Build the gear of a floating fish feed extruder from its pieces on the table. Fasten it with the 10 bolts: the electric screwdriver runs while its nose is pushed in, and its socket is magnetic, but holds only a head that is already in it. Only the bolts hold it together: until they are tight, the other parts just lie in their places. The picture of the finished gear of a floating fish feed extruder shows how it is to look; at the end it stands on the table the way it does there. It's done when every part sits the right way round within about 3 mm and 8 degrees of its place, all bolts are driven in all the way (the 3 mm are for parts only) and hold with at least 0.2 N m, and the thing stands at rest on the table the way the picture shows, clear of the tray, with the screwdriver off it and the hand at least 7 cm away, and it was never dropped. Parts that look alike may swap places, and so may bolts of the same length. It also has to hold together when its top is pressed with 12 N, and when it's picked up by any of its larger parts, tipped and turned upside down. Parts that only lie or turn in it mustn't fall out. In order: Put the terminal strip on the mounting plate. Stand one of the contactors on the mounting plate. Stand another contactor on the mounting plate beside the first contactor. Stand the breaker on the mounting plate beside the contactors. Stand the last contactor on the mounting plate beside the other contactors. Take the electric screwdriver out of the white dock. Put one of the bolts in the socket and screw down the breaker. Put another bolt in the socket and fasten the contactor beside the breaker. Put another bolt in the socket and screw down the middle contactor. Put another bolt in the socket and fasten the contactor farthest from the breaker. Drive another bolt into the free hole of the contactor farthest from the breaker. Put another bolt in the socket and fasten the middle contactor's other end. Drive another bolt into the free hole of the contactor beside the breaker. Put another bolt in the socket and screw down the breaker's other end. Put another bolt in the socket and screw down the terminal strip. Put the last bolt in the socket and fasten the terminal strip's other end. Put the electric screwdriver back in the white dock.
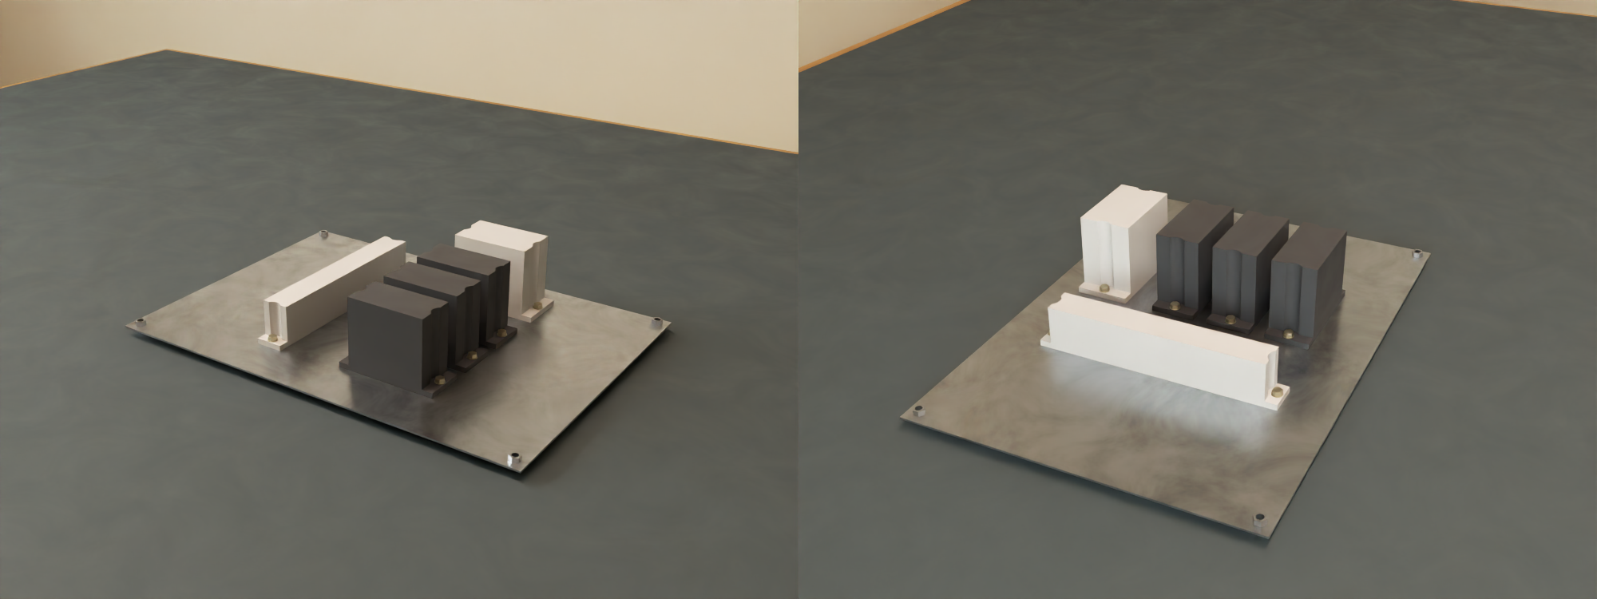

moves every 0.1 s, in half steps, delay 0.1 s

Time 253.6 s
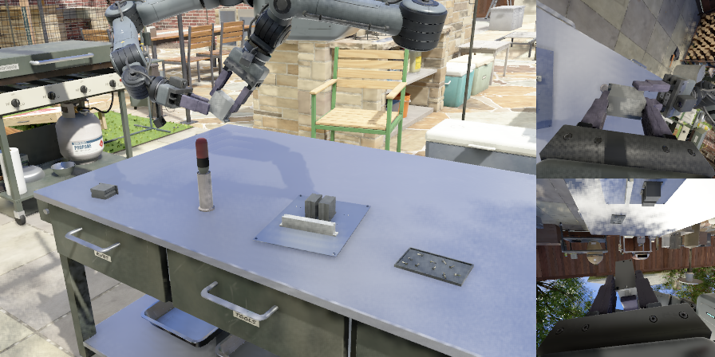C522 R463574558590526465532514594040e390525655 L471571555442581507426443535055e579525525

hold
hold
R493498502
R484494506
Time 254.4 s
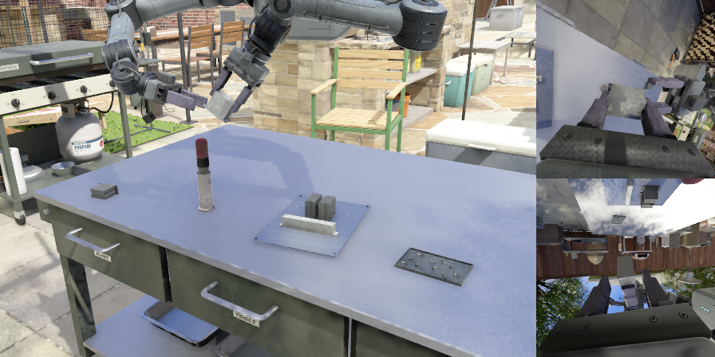C522 R453570561591523465532514594054e389522661 L471571556442581507426443535055e579525525

R498462493488498451500
R509464488487496447500
R514464487486496445500
R514464487486496443500
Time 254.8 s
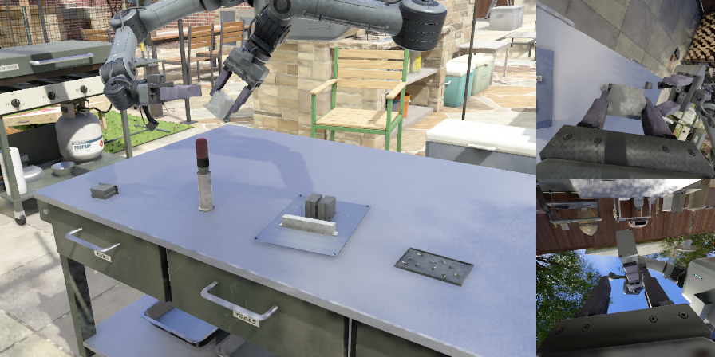C522 R453562559593483467535510593054e393536660 L471571555442581507426443535055e579525525

R513466489486496443500
R513466489484496444500
R511466489485496446500
R507468489489496449500
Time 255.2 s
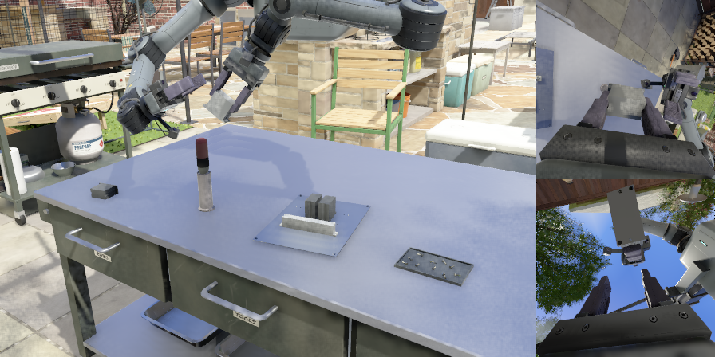C522 R456554556579444475534505594054e407558657 L471571555442581507426443535055e579525525

R502474492490496458500
R501482496491498471500
R501490498494498484500
R501496498498500493500
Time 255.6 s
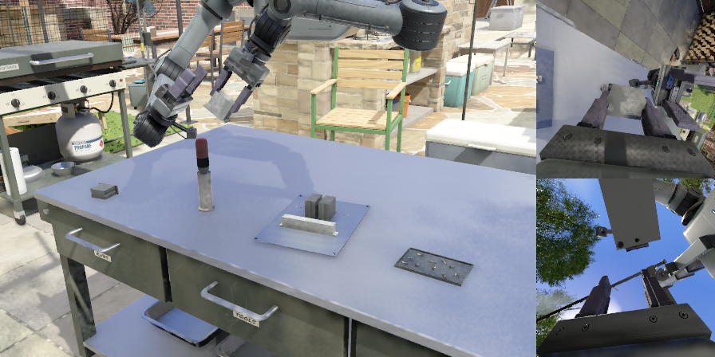C522 R456550555564426480533504594054e419569654 L471571555442581507426443535055e579525525

R501498498501500498500
hold
hold
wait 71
L506494500
